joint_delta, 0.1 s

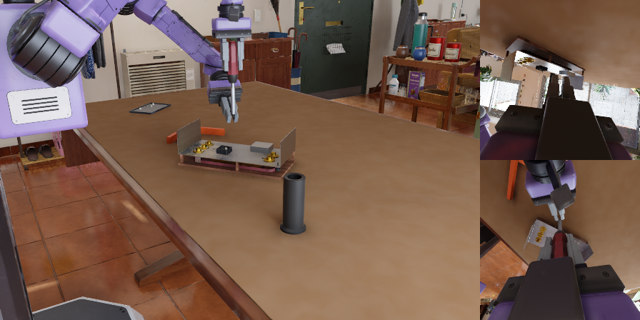R joints 137 4 42 78 -6 -87 -10, 535 -39 989, 0 -1 -100, 98 -22 0, 28. L joints 115 7 27 77 51 -62 77, 538 -22 845, -18 -79 -58, 98 -22 0, 9. Torso joints 662. Base. Camera -7 -1072 1155, 45 82 -35, 88 -48 -2

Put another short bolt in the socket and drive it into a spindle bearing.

R501500501499502497501472 L501506497501499495499501 B500500500
